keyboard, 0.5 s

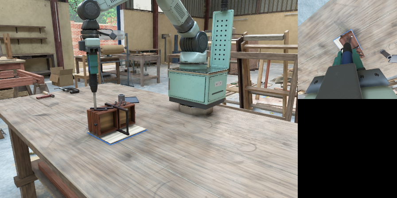R -224 111 870, 0 100 0, -43 0 90, 31. Camera 389, 0 26 97, 100 1 0

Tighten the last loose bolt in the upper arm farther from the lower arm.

> f1 x31
